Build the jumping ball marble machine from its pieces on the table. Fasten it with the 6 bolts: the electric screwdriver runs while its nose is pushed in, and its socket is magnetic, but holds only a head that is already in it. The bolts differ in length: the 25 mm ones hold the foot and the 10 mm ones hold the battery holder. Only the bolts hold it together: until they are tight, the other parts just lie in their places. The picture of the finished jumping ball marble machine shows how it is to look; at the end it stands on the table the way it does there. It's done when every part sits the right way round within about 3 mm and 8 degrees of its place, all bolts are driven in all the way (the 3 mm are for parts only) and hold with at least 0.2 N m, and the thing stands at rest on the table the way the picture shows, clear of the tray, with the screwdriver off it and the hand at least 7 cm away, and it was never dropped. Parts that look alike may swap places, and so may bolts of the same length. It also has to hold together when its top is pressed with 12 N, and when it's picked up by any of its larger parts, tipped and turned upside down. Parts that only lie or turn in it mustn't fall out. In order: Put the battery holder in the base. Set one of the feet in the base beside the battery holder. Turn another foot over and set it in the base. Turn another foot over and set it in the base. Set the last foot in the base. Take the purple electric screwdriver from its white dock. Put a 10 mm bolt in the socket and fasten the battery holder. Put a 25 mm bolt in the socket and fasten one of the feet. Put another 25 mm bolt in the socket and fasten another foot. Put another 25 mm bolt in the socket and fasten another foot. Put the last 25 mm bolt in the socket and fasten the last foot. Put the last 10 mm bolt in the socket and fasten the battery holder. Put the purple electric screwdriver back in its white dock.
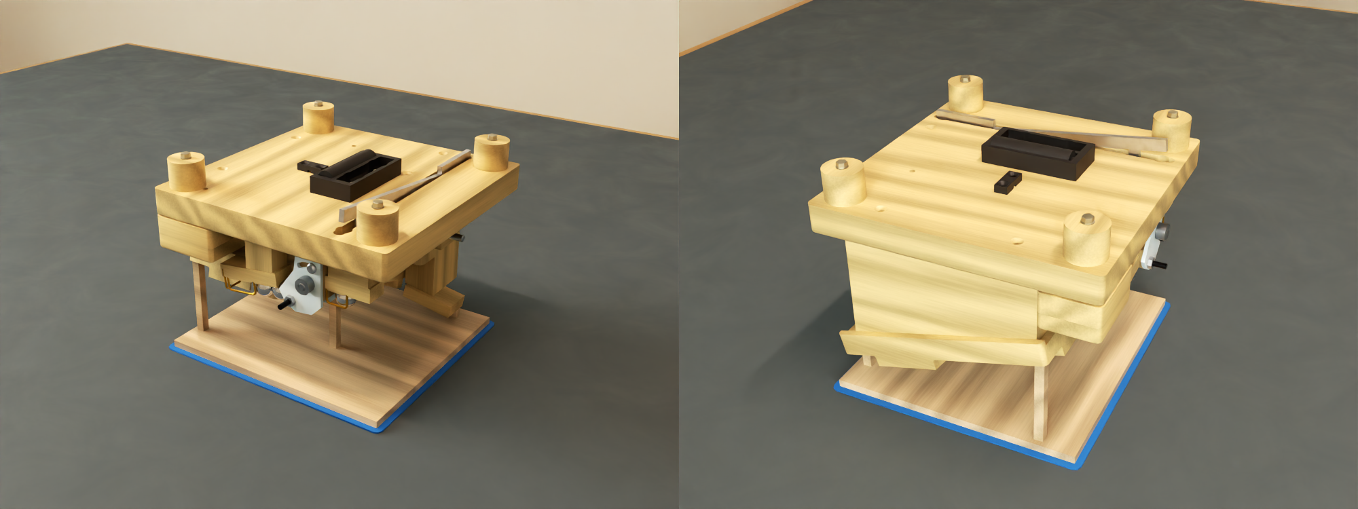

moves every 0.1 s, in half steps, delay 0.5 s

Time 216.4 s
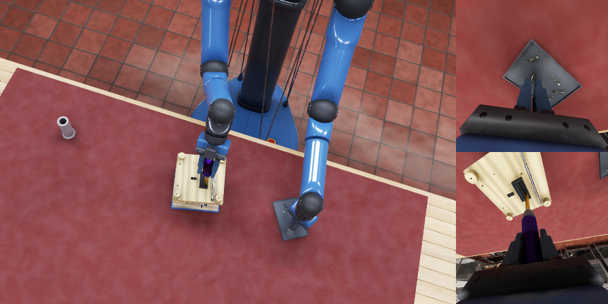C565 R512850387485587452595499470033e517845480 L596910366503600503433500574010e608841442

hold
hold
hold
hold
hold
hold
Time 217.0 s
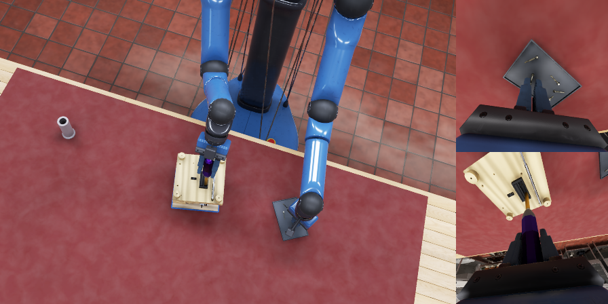C565 R512850387485587452595499470033e517845480 L596910366503600503433500574010e608841442

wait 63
R500502500 L502504499
R498492501 L501510497500502500500
R498478501 L501514497
R500462500 L502516499499502498500
R501458502 L503512501
R502472503 L501508502498502501500
R501486502
hold
hold
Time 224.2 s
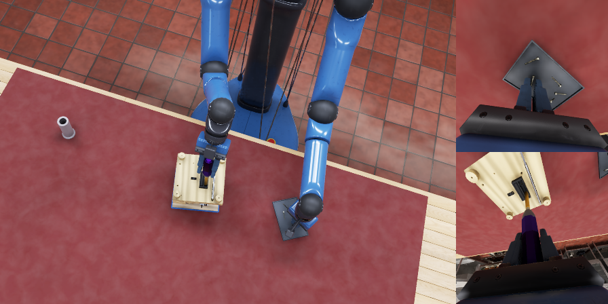C565 R512848387486587453595499470033e517845479 L596912366503600503434500575010e608840442

L500502500500500500490
hold
hold
R500498500
hold
hold
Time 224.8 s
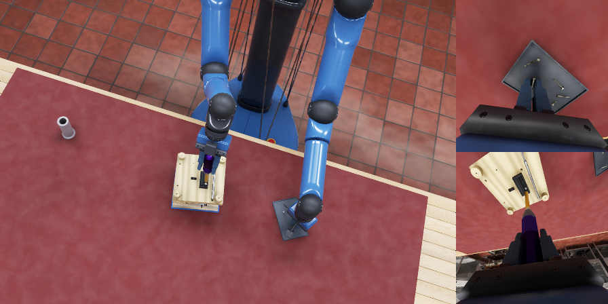C565 R512842387486587453595499470033e518842476 L596914366503600502435500576010e608840442

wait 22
L501500502
L501498502
L501494502
L497484502
L491476505
L485474511497502506500
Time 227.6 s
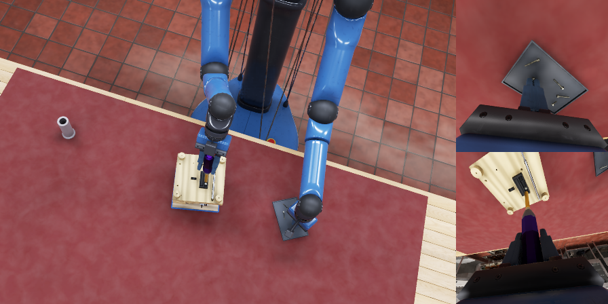C565 R512842387486587453595499470033e517842476 L596914366503600502435500576002e608840442

R501496502 L478476515492502514500
R507492500500496500500 L473478518483504526500
R517488497500490500500 L467480519474506538500
R535488493500480500500 L465480520469506546500
R555488491500472500500 L464480518468508549500
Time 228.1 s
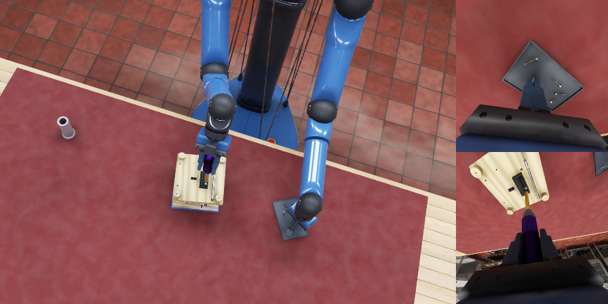C565 R512842387486587453595499470033e518842476 L595911366503600502435500576002e608841443

R571492487498466501500 L462480518467508551500
R582496482500462500500 L462480518467508551500
R587502482500460500500 L462480518466508550500
R589504483500460500500 L462478518465508551500
R590506485499460498500 L462476518466508552500
